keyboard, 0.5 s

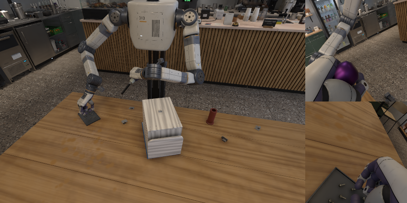R -422 672 728, 2 99 -10, -65 -6 -75, 2, tips 17 34 106, 18 59 108, 6 43 74, -10 40 66, -21 39 60. L -95 474 826, -12 87 48, 82 36 -44, 0, tips 36 -63 103, 19 -34 73, 5 -34 72, -9 -32 65, -22 -30 62. Base. Camera 712, 0 62 79, 100 0 0

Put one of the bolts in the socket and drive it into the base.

R> d4 f24 s2 q8
